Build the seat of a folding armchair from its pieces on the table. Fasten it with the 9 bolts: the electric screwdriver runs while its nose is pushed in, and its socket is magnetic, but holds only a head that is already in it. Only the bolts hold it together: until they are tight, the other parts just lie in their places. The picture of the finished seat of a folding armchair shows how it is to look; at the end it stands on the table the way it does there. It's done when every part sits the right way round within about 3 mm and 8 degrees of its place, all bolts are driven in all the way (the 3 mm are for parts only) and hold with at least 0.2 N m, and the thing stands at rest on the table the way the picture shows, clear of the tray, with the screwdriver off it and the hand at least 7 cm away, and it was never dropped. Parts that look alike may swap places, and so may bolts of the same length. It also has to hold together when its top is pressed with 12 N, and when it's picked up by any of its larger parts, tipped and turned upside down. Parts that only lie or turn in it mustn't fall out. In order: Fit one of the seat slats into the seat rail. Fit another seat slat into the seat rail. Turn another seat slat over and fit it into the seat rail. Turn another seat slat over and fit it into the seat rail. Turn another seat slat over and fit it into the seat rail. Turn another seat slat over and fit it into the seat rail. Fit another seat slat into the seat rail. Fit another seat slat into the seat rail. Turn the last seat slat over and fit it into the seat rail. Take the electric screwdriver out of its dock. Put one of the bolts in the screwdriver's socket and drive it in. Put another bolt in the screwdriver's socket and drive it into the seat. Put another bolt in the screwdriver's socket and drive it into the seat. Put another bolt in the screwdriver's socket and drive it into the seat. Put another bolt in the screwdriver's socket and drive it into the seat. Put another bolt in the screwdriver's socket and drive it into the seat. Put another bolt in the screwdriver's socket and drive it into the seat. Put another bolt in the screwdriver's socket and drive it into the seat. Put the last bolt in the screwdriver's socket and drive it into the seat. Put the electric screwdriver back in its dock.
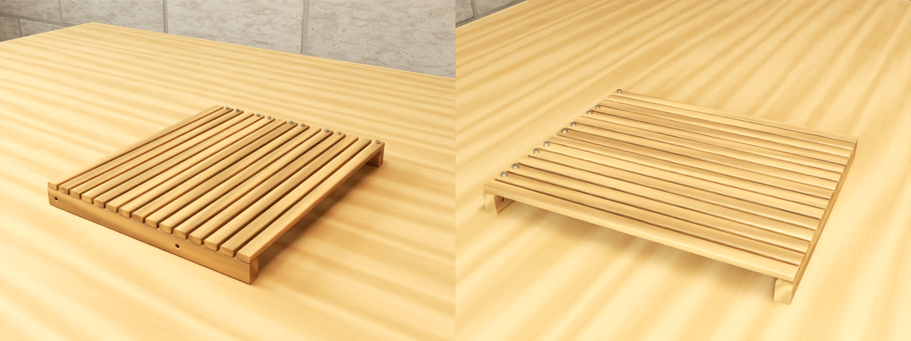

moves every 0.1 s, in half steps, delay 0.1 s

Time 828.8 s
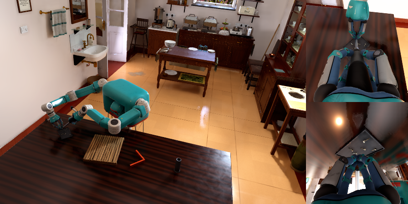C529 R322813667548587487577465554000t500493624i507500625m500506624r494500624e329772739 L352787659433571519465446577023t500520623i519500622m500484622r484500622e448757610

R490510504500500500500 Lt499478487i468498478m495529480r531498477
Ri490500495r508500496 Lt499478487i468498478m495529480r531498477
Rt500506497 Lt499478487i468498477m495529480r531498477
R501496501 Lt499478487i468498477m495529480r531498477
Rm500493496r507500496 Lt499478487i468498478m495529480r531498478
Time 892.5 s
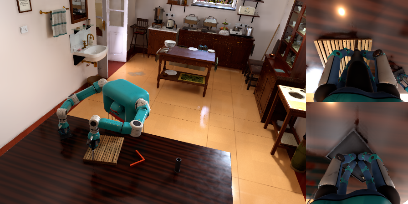C529 R332822660500600499441501580012t500488623i512500623m500513623r488500623e334777732 L412787585492600495424490436023t500519622i519500622m500483622r484500622e488745590

R500500500 Li467498478m498531478r529498480
R501500499t500505500i495500500m500496500r504500500 Li467498478m498531478r529498480
Li467498478m498531478r529498480
Rt500506500i495500500m500495500r504500500 Li467498478m498531478r529498480
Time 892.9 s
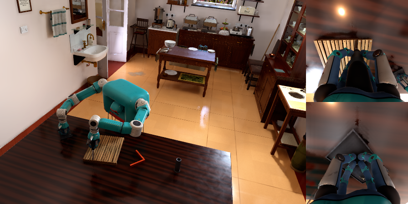C529 R332823660501600499441502580011t500489623i511500623m500512623r488500623e334778732 L412787585492600495424490436023t500519622i519500622m500483622r484500622e488745590

R499500501t500506500i495500500m500495500r505500500 Li467498478m498531478r529498480
Ri495500500m500495500r505500500 Li467498478m498531478r529498480
R500502503m500494500r506500500 Li467498478m498531478r529498480
Rt500506497i493500497m500494497r506500497 Li467498478m498531478r529498480
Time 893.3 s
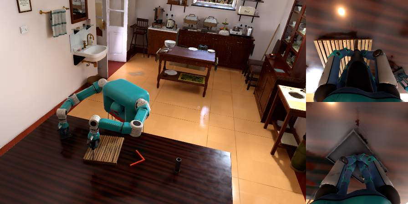C529 R332822659501600499441502580002t500493625i508500624m500508624r492500624e334777732 L412787585492600495424490436023t500519622i519500622m500483622r484500622e488745590

Rt500511494i486500493m500487493r513500493 Li467498478m498531478r529498480
R499502501t500514492i482500489m500484489r517500489 Li467497478m498531478r529498480
R501496501t500515491i479500487m500482488r519500488 Li467497478m498531477r529498480
R501498501t500516491i480500487 Li467497478m498531477r529498480
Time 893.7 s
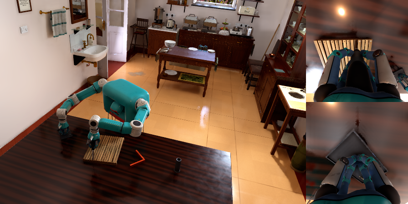C529 R332822659501600498441502580000t500494625i507500624m500506624r494500624e334777732 L412787585492600495424490436023t500519622i519500622m500483622r484500622e488745590

R500506500 Li467497478m498531477r529498480
R500498500 Li467497478m498531477r529498480
Li467497478m498531477r529498480
R500500500 Li467497478m498531477r529498480
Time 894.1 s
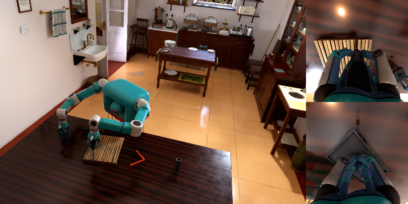C529 R332822660501600499441502580000t500494625i506500624m500506623r494500623e334778732 L412787585492599495424490436023t500519623i519500622m500483622r484500622e488745590

Li467497478m498531477r529498480
Li467497478m498531477r529498480
Li467497478m498531477r529498480
Li467497478m498531477r529498480
Li467497478m498531477r529498480
Li467497478m498531477r529498480
Li467497478m498531477r529498480
Li467497478m498531477r529497480
Re543564487 Li467497478m498531477r529497480
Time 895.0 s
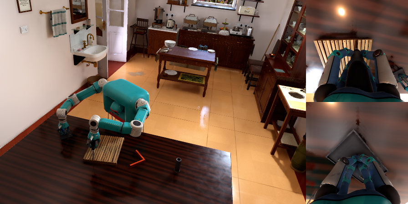C529 R332822659501600499441502580000t500495625i506500624m500506623r494500623e334778732 L412787585492600495424490436023t500519623i519500622m500483622r484500622e488745590

Lt499479488i467497478m498531477r529497480e501510499
R501508504 Li467497478m498531477r529497480
R499500501 Li468497478m498531477r529497480
Li468497478m498531477r529497480
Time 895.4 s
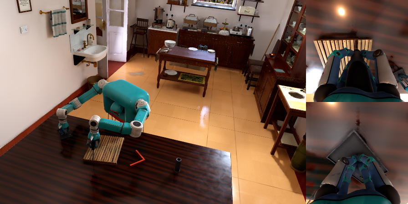C529 R333822659501600498441502580000t500495625i506500624m500505623r494500623e339787730 L412787585492599495424490436023t500519622i519500622m500483622r484500622e488746590

Li467497478m498531477r529497480
Li467497478m498531477r529497480
Li468497478m498531477r529497480
Li468497478m498531477r529497480
Li468497478m498531477r529497480
Li468497478m498531477r529497480
Li468497478m498531477r529497480
Li468497479m498531477r529497480
Li468497479m498531477r529497480
Li468497478m498531477r529497480
Li468497478m498531477r529497480
Li468497479m498531477r529497480
Li468497479m498531477r529497480
Li468497479m498531477r529497480
Li468497479m498531477r529497480
Li468497479m498531477r529497480
Li468497479m498531477r529497480
Li468497479m498531477r529497480
Li468497479m498531477r529497480
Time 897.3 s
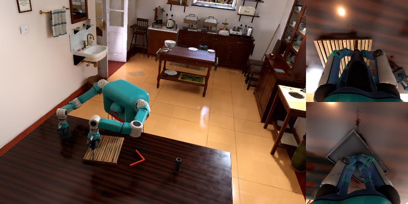C529 R332822659501600499441502580000t500495625i506500624m500505623r494500623e339787730 L412787585492600495424490436023t500519622i519500622m500483622r484500622e488746590

Li468497479m498531477r529497480
Li468497479m498531477r529497480
Li468497479m498531477r529497480
Li468497479m498531477r529497480
Li468497479m498531477r529497480
Li468497479m498531477r529497480
Li468497478m498531476r529497480
Li468497478m498531476r529497480
Li468497479m498531477r529497480
Li468497479m498531477r529497480
Li468497479m498531477r529497480
Li468497478m498531476r529497480
Li468497478m498531476r529497480
Li468496478m498531476r529497480
Li468496479m498531477r529497480
Li468496479m498532477r529497480
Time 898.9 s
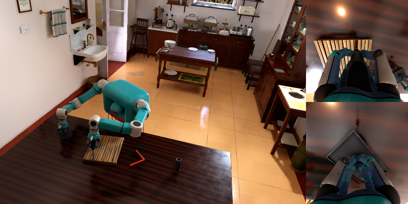C529 R332822659501600499441502580000t500495625i506500624m500505623r494500623e339787730 L412787585492600495424490436023t500519623i519500622m500483622r484500622e488746590

Li468496478m498532476r529497480
Li468496478m498532476r529497480
Li468496478m498532476r529497480
Li468496479m498532476r529497480
Li468496479m498532476r529497480
Li468496478m498532476r529497480
Li468496478m498532476r529497480
Li468496479m498532476r529497480
Li468496479m498532476r529497480
R500500503 Li468496479m498532476r529497480
R500492503 L507502496498500507500i468496479m498532476r529497480
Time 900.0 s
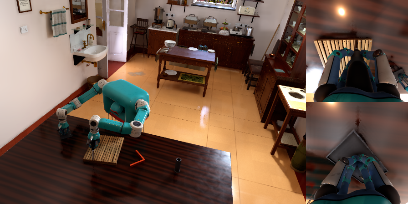C529 R332822659501600499441502580000t500495625i506500624m500505623r494500623e339787730 L412787585492600495424490436023t500519623i519500622m500483622r484500622e488746590

R500480503e491488503 L516502493502500514500i468496479m498532476r529497480
R500478500500494500500e487478501 L527502491504500521500i468496479m498532476r529497480
R500482500500486500500 L533504491505500528500i468496479m498532476r529497480
R499486501499466496500e480468508 L536508491506500530500i468496479m498532476r530497480
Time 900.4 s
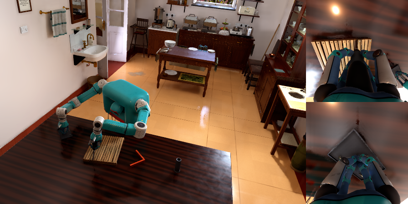C529 R332820660501600499439501579000t500494625i506500624m500505623r494500623e338784730 L415787584483598497425485435023t500519623i519500622m500483622r484500622e495747589

R498488504497446494500 L536508491506498530500i468496479m498532476r529497480
R496490504495432494500 L534510492506498530500i468496479m498532476r529497480
R497492503493424493500e487482510 L534512492505500528500i468496479m498532476r529497480
R497492503493420493500 L529510492504500524500i468496479m498532476r529496480
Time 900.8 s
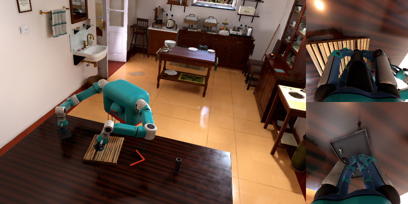C529 R332818660506600497411506546000t500494625i506500624m500505623r494500623e334779732 L423789582460591503431471434023t500519623i519500622m500484622r484500622e513750590

R496492504492420494500 L521508494502500517500i468496479m498532476r529496480
R494492505490422493500 L511500497501500510500i468496479m498532476r529496480
R496490504489422494500 L504494499i468496479m498532476r529496480
R497492506487420495500 L500478500i468496479m498532476r529496480
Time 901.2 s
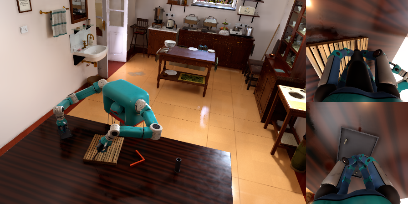C529 R331817661512599496401512488000t500494625i506500624m500505623r494500623e332776734 L426790582450586505434466433023t500519623i519500622m500484622r484500622e524751592

R497492508486420494500 L500464503i468496478m498532476r529496480
R496492507485422495500 L493462513494506503500i468496478m498531476r529496480
R496492504485422495500 L484472524490516504500i468496478m498531476r529496480
R497492503483422497500 L469480540484530504500i468496478m498531476r529496480
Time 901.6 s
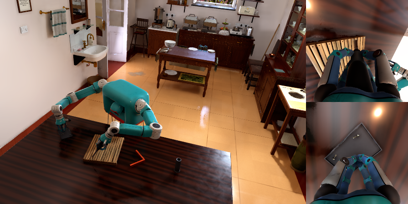C529 R330816662518598494425510434000t500494625i506500624m500505623r494500623e331775736 L425784583449586504432463436023t500519623i519500622m500484621r484500622e523749592

R497492506480422497500 L456486558479542506500i468496478m498531476r529496480
R497492508479422495500 L447488569476548509500i468496478m498531476r529496480
R496492507479422495500 L443488571474550511500i468496478m498531476r529496480
R497492503477422497500 L443488571473550512500i468496478m498531476r529496480
